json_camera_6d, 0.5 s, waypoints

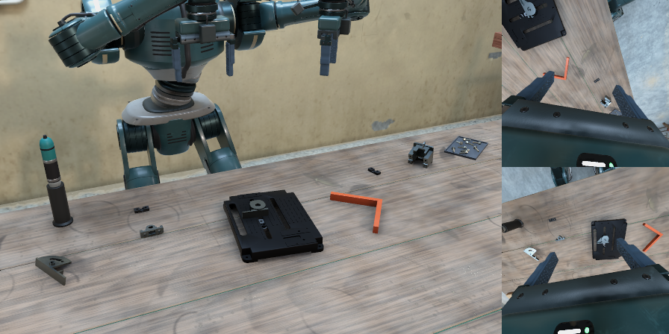R -105 -213 1091, 0 89 45, 92 -17 34, 110. L 194 -257 1202, 0 89 46, 29 -44 85, 110. Base. Camera 655, 0 -89 -45
{"right": {"position": [-0.105, -0.213, 1.091], "rotation": [-0.381, -0.418, 0.825, 0.925, -0.173, 0.339], "gripper": 0.110}, "left": {"position": [0.194, -0.257, 1.202], "rotation": [-0.956, -0.132, 0.263, 0.294, -0.436, 0.851], "gripper": 0.110}, "base": [0.000, 0.000, 0.000]}

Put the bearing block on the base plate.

{"right": {"position": [-0.104, -0.214, 1.091], "rotation": [-0.381, -0.419, 0.824, 0.925, -0.172, 0.340], "gripper": 0.110}, "left": {"position": [0.194, -0.257, 1.204], "rotation": [-0.956, -0.132, 0.263, 0.294, -0.435, 0.851], "gripper": 0.110}, "base": [0.051, 0.075, 0.000]}
